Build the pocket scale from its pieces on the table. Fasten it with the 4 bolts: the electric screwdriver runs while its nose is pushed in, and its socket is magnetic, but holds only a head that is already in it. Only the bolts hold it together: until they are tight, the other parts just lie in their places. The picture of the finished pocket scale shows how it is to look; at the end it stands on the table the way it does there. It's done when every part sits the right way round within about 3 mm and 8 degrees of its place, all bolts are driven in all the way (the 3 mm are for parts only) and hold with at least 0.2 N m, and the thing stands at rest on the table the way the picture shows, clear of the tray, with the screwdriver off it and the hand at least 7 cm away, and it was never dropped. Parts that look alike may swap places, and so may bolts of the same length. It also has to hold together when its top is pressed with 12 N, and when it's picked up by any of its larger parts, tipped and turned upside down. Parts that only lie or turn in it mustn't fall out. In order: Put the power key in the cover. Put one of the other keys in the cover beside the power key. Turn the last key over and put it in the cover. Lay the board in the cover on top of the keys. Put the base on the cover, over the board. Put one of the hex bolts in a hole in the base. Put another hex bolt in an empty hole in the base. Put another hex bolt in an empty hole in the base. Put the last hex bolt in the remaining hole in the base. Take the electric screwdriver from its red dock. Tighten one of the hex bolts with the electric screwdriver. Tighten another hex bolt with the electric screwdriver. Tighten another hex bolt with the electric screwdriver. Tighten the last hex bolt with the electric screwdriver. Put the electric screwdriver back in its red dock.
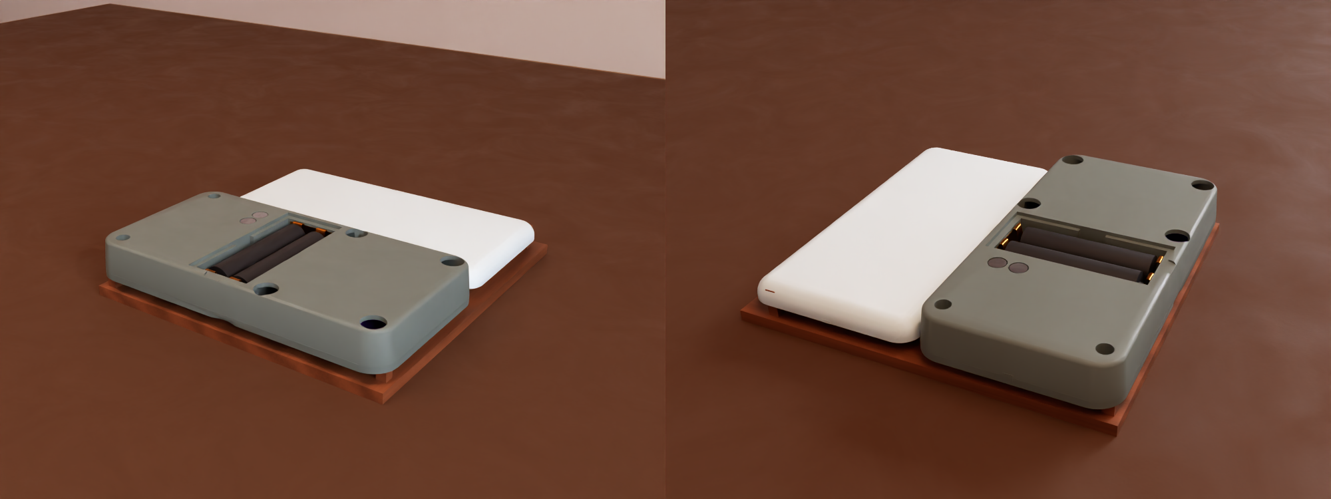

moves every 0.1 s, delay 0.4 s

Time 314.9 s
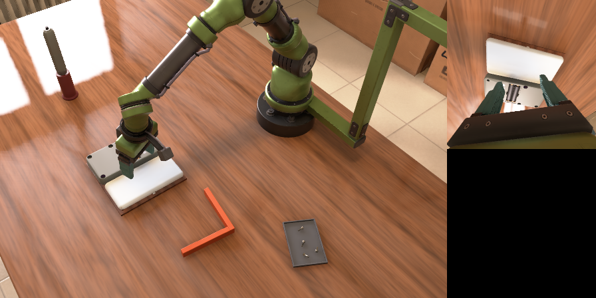C550 R451713416486598513457506410060e513612443

R538501483499482498500
R538501484499482497500
R537502483499482497500
R537503483500481498500
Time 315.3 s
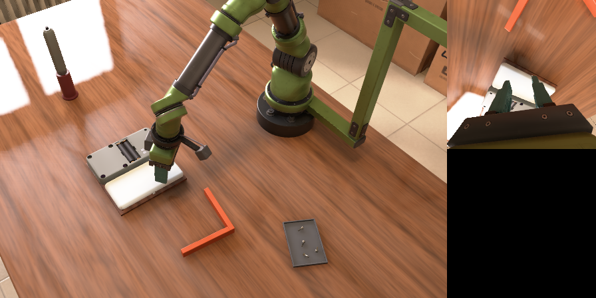C550 R467713409486599507484505401032e521608446

R538503482500481498500
R539502483500482497500
R539501483500482497500
R539502483500482497500
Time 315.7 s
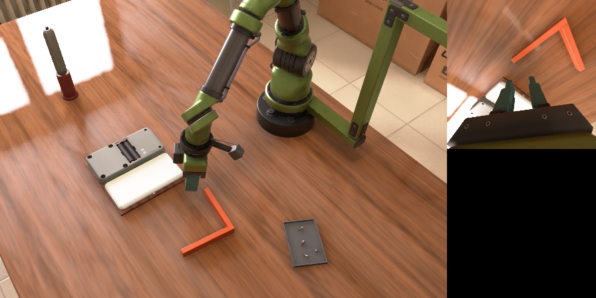C550 R482714403488599503508504400032e525606448

R539504483500482497500
R539505484500481497500
R539504484500481498500
R538503484500482498500
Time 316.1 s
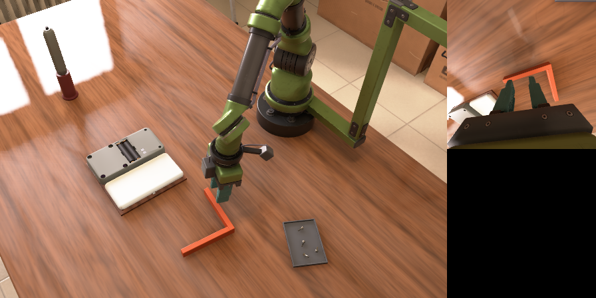C550 R500714395491600500538504408032e529605448

R538503483501482498500
R538502483501481498500
R539503483501481497500
R539503484501482497500
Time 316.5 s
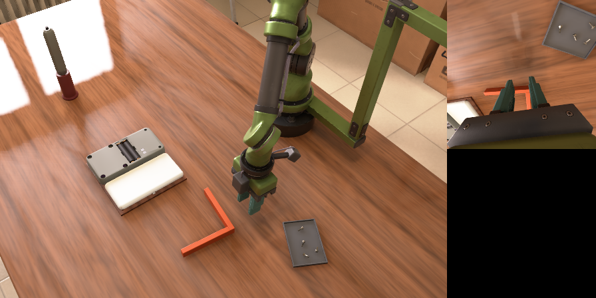C550 R517716388494600498562502422032e532606445

R536505486501483498500
R532507488501484499500
R525509490501488499500
R518510493500492499500e498508488
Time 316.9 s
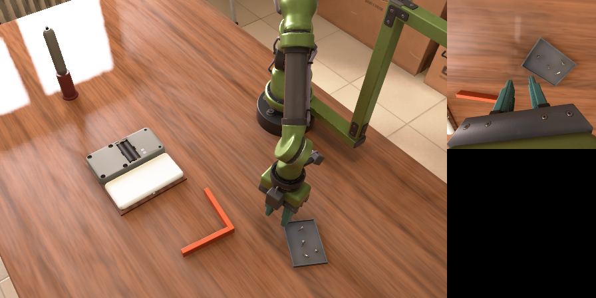C550 R532717381498600499579501439032e534607441

R511508496500495499500
R504506499
R501504500
hold
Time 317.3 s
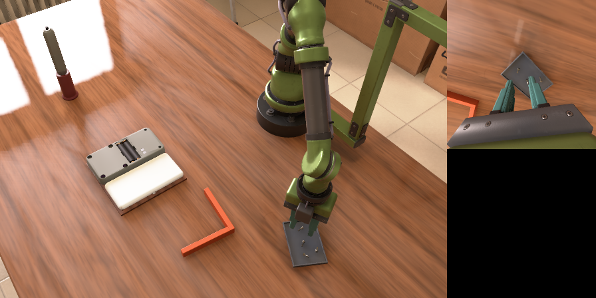C550 R545721376500600500591501458032e535611434

hold
hold
hold
hold
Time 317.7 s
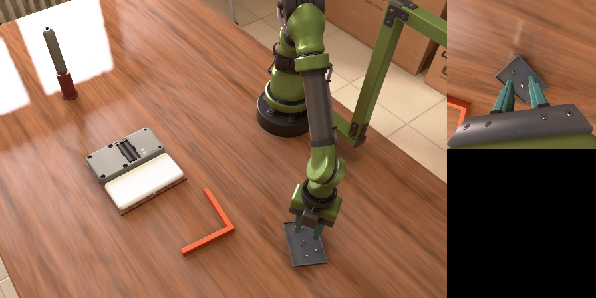C550 R546723376500600501591500460032e535612432

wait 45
R500501500
R500503500500500500479
R499507500
R499511500
R499511501
R500510500
R500508500
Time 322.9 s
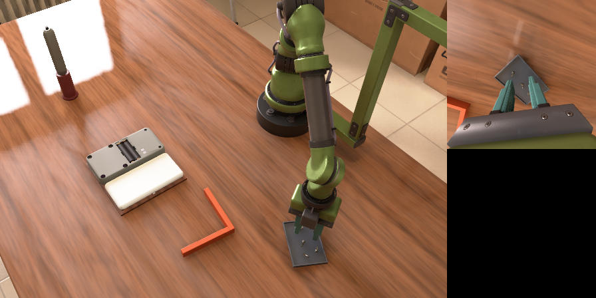C550 R546724376500600501591500459032e535613431

R500505500
hold
R500501500500501500500
hold
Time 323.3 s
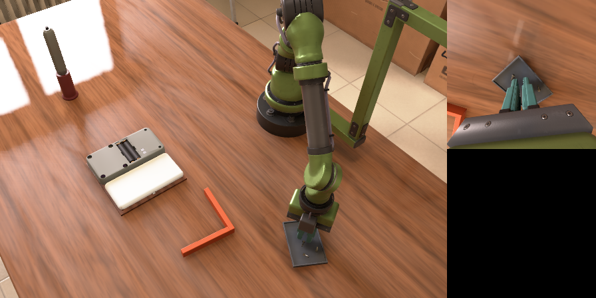C550 R546729376500600501591500459011e534615429

hold
hold
hold
hold
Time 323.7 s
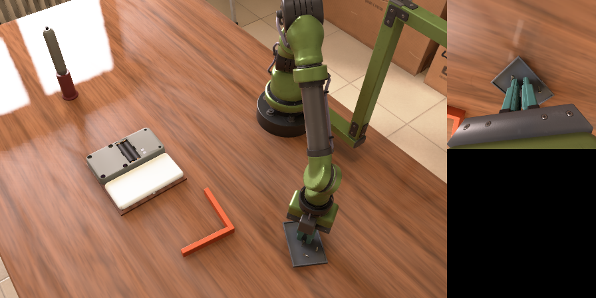C550 R546729376500600501591500459011e534615429

hold
hold
hold
hold
hold
hold
R500500500500500500489
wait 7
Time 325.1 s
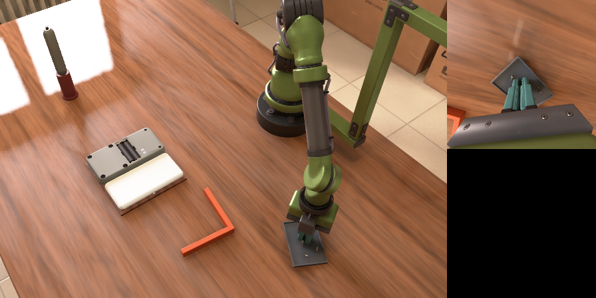C550 R546729376500600501591500459006e534615429

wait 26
R500499500
R500495500
R499489500
R497483501501501499500
R495479502502503499500
R490480506503507498500
R485484510505510497500
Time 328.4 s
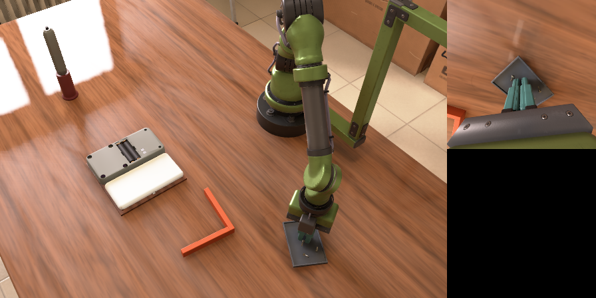C550 R546728376500600501591500459006e534614430

R479490513507513496500
R476495515508515495500
R474499515508516494500
R474500515508517494500
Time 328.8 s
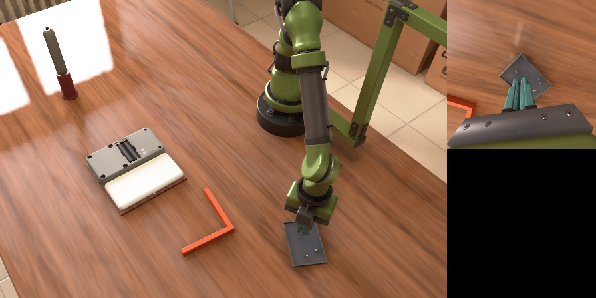C550 R542720378502600504588500452006e533611435

R474499515508517493500
R474499514507517492500
R474499514506516492500
R474498513506516492500
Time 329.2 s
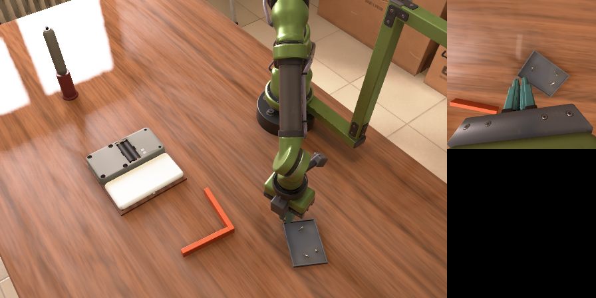C550 R533718383511599512577500436006e528611436

R473498513505517492500
R473499513505517491500
R473499513504516491500
R474498513504516491500
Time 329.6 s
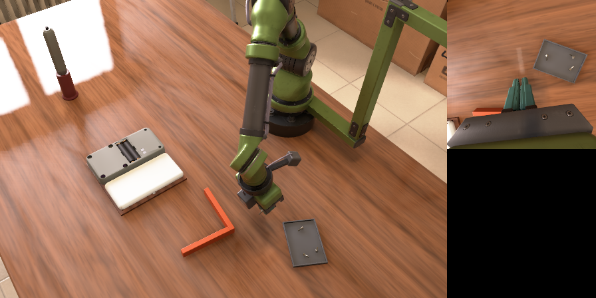C550 R521717390527594518556500417006e519613438

R475498512503517491500
R475499512502517490500
R475499512501517490500
R475499512501516490500
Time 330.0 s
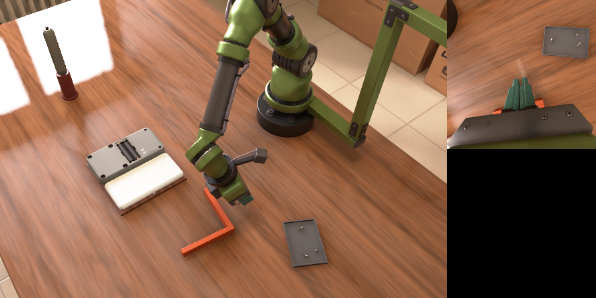C550 R511717395542589516537500407006e513615439

R473498510501516490500
R472498510500517490500
R472498510499517490500
R472498509498517490500
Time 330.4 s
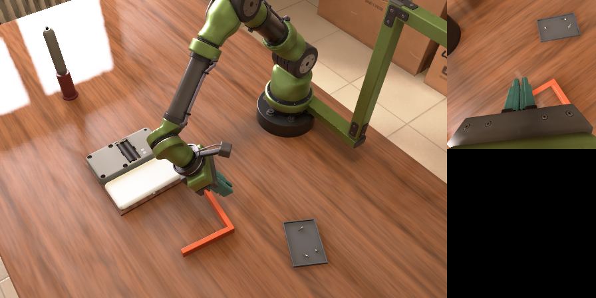C550 R500716400557582507512499401006e504618443

R472499510498516490500
R472499511498516491500
R472499511497517491500
R471499510496517491500
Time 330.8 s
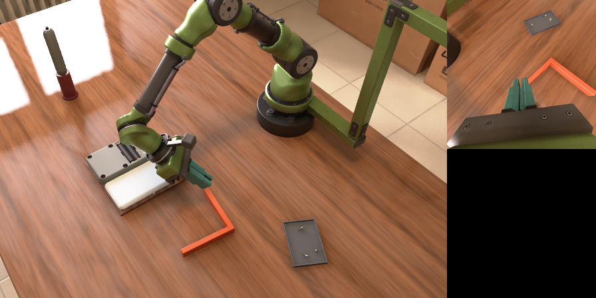C550 R487715405570571489485499401006e493624449

R471499510495517491500
R471499510495517491500
R471498509495517491500
R471497509494517492500
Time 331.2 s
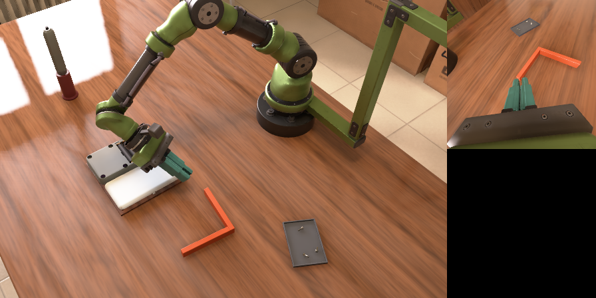C550 R476714409574561471464500407006e486628454

R470497509493517493500
R468497510493517493500
R468497510493516493500
R469497511492516494500
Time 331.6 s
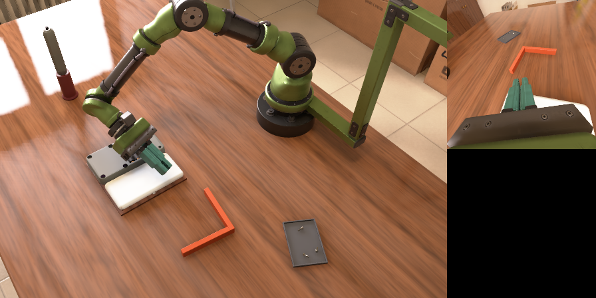C550 R462713413570547446439500421006e478637463

R471499510492516495500
R475502509493514496500
R481505507495510497500
R487506505497507498500
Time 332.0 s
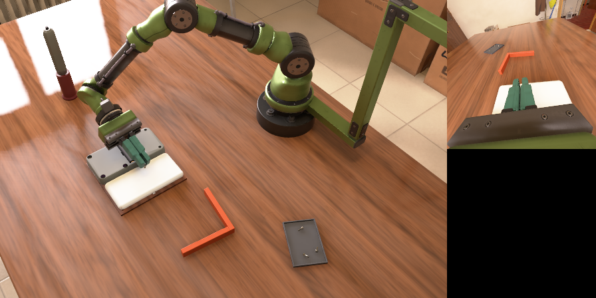C550 R449712417559533426422500438006e473643471

R493505502498504499500
R497505500
hold
R500501500
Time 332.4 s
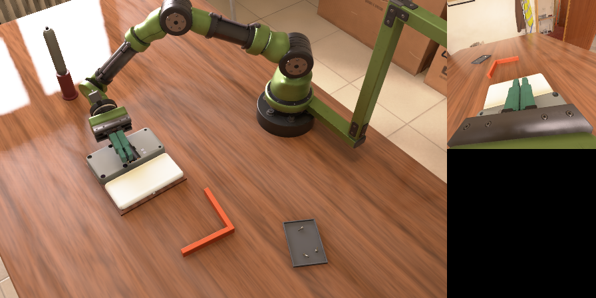C550 R439713421546523414412500453006e471649476

hold
hold
hold
hold
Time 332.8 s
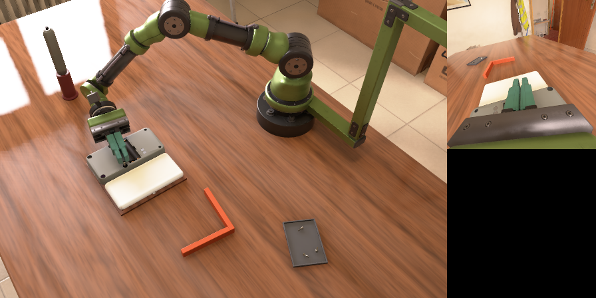C550 R438715421544522413411499455006e470650477

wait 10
R500501500
R500503500
R500505500
R500507501
R500507501
R501505501
R501503501
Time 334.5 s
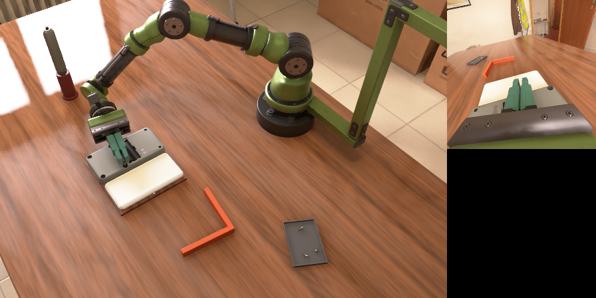C550 R438716421544522413411500455006e470651476

R501502500
R500502500
hold
R500503500
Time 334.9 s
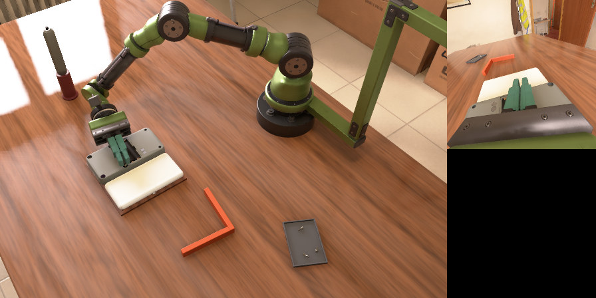C550 R438718422544522413411499455006e470652477

hold
hold
hold
hold
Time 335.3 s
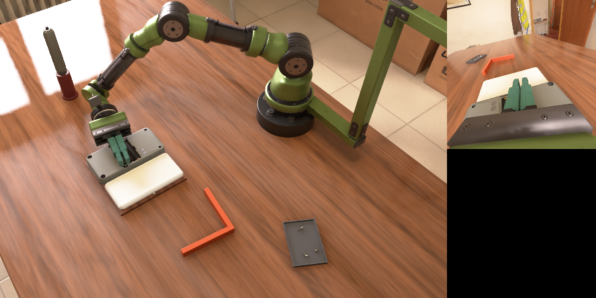C550 R438718422544522413411499455006e469653477

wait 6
R500501500500501500514
R500501500500500500504
hold
hold
hold
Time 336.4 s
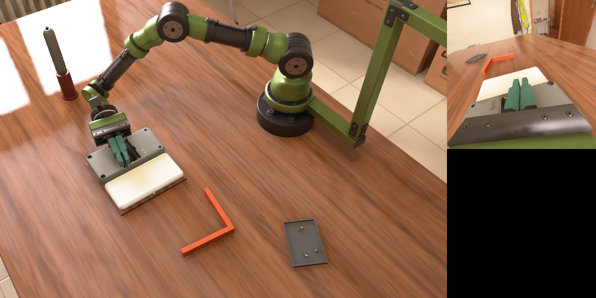C550 R438719422544522413411499455006e469653477

hold
hold
hold
hold
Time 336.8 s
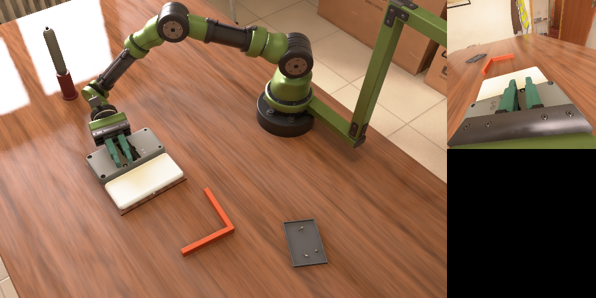C550 R438719422544522413411500455009e469653477

hold
hold
hold
hold
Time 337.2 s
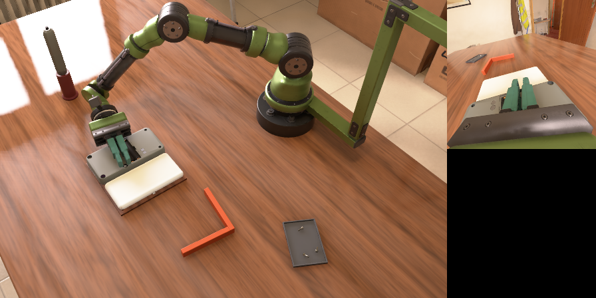C550 R438719422544522413411499455009e469653477

hold
hold
hold
hold
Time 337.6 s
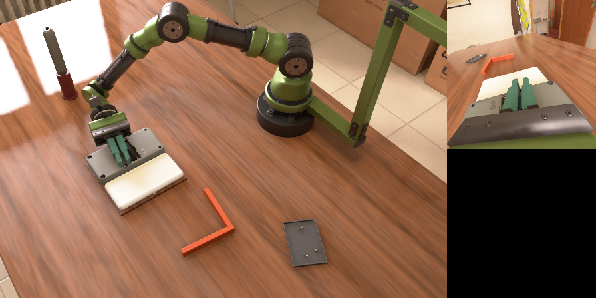C550 R438719422544522413411499455009e469653477

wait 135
R501498499
R501494499
R504490496501499500500
R509488493502497499500
R516489487504494499500
R524490481506490500500
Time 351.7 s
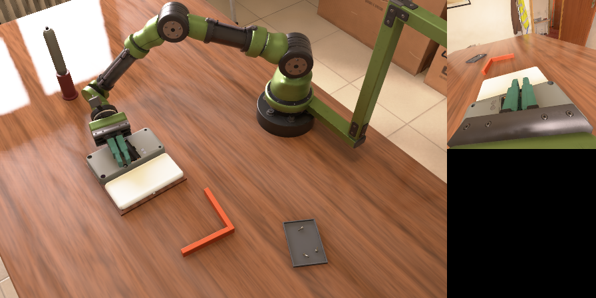C550 R438719422544522413411499455009e469653477

R530493475507487500500
R535497473509485500500
R538501474510484501523
R539501476510484502500
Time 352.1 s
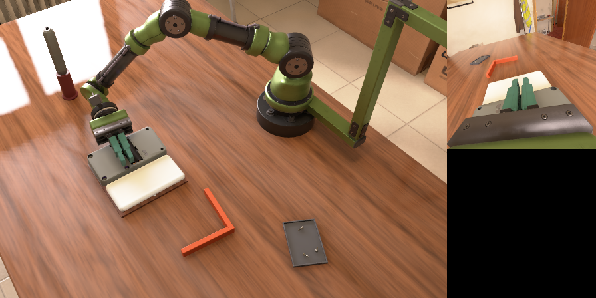C550 R443714418550526417414502449009e472646472

R539502478509484503500
R538502481509484503500
R537503483509484504500
R537503483509484505500
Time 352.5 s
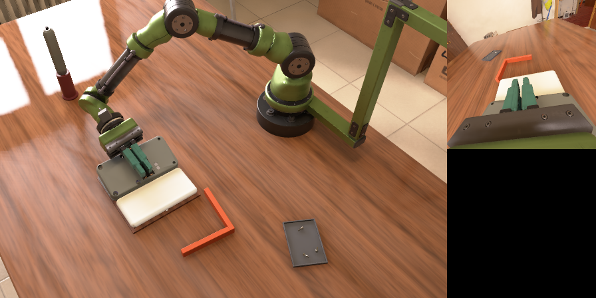C550 R456713409564535432425508434009e475641464

R536502484508484506500
R536502487507484507500
R536503489507484508500
R544506488507483506500
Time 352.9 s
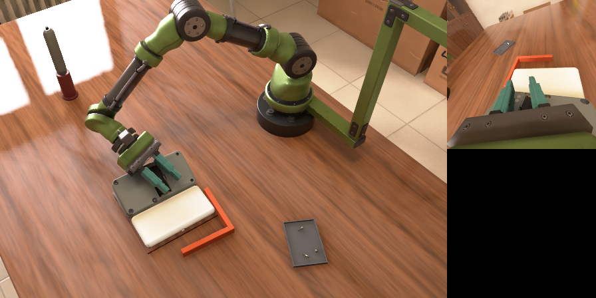C550 R472714401575547454441515420032e482635453

R550510487506482503500
R496501502499503497500
hold
R482499507
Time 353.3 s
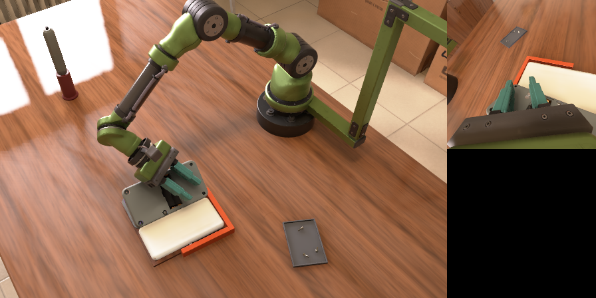C550 R484712396573565479459518411032e494626443

hold
R499500500499500499500
hold
hold
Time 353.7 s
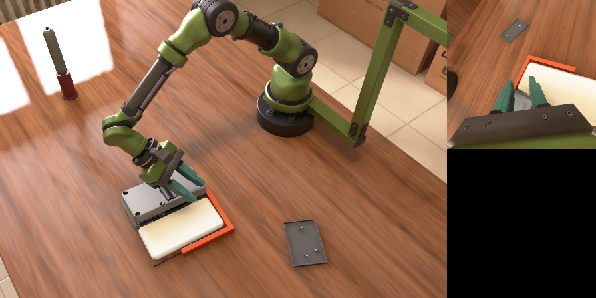C550 R484712396571568481458518411032e494626443

hold
R500500501
hold
hold
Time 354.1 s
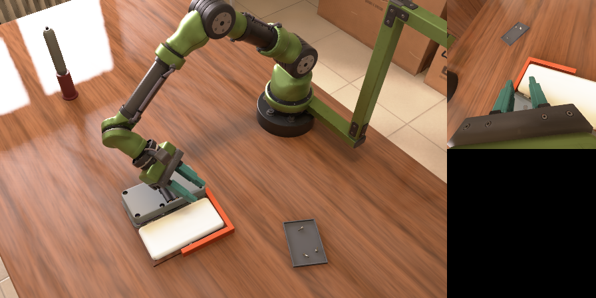C550 R484712395573566480459518410032e493627443

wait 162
R499500500
R497500500501501501500
R494500499501503503500
R490499498501505505500
R487499499502507506540
R482499499503508508540
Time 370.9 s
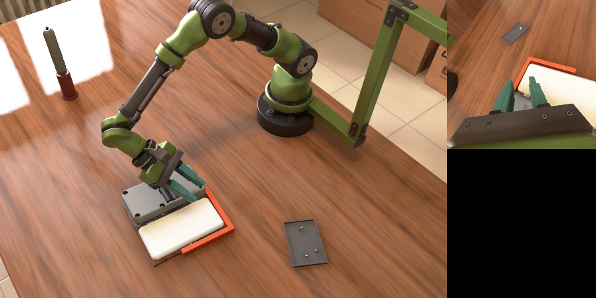C550 R484712396572566480458518411032e493627443

R479499499504510510540
R478499498504511511540
R478500499504511510540
R477500499505511510535
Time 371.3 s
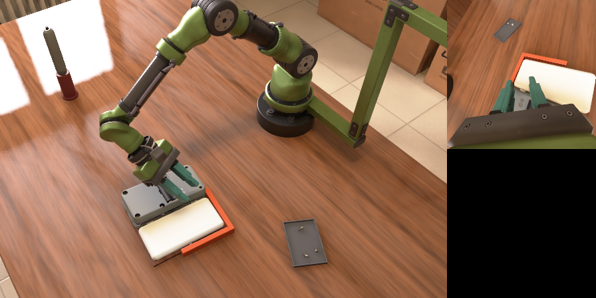C550 R479712395565572476450517415032e494625444

R477499499506511510500
R477500499506511510500
R478501500507511509500
R478500500507511509500
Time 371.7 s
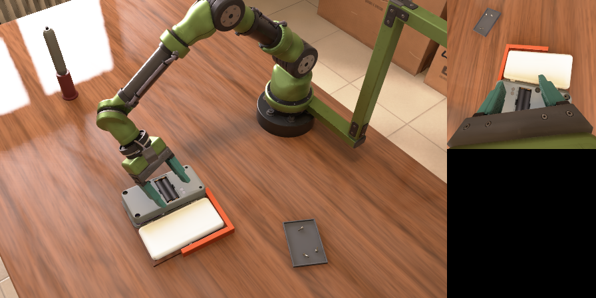C550 R468712395547583472434513426072e498622443

R480500500507510508500
R483500500506508506500
R487500500504506505500
R491500500503504503500
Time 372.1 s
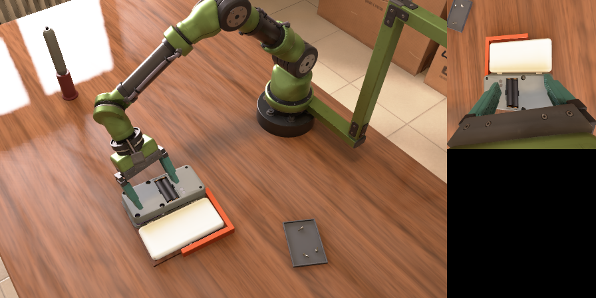C550 R460712394533590473423510438090e500621442

R496501500502503502500
hold
R500500501500500500500
hold
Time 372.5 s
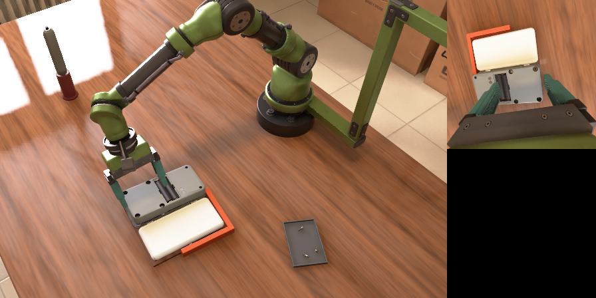C550 R453712394522595478415507448090e502622439

hold
hold
hold
hold
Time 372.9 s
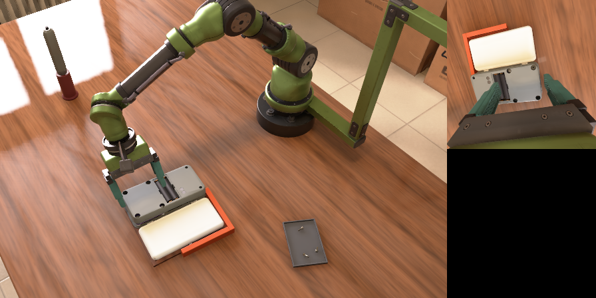C550 R453712395521595478414507449090e502622439

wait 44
R500502500
R500505500
R500509500
R500512500
R500513500
R500514500
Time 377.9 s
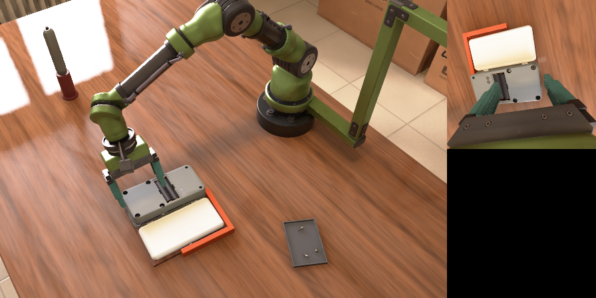C550 R453712395521595478414507449090e502622439

R500512500
R500509500
R500505499
R500503499
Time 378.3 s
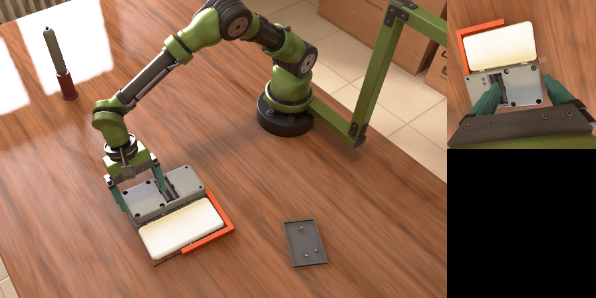C550 R453718395521595478415507449090e501623438

R500502499
R500502500
R500502500
hold
